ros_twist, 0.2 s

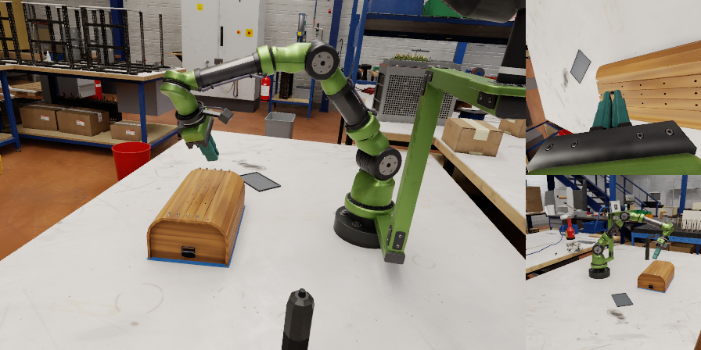R 426 62 198, -21 -49 -84, -11 87 -48, 6. Camera 163 890 493, 14 -92 -37, -98 -18 7

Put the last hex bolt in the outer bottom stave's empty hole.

twist: {linear: {x: -0.030, y: 0.225, z: 0.015}, angular: {x: 0.26, y: 0.40, z: 1.11}}
gripper: {position: 0.000}
